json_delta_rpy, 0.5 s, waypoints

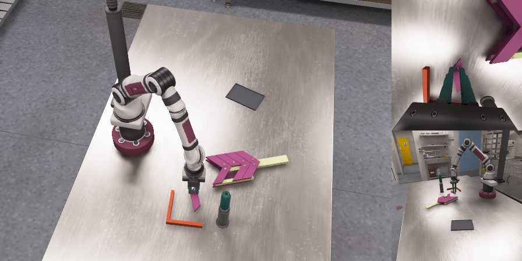R 292 -203 23, 0 0 -100, 99 13 0, 14. Camera 445 -1022 1514, -11 59 -80, 98 19 1

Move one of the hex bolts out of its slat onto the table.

{"arm": {"position": {"x": 2.1, "y": 1.8, "z": -1.6}}}
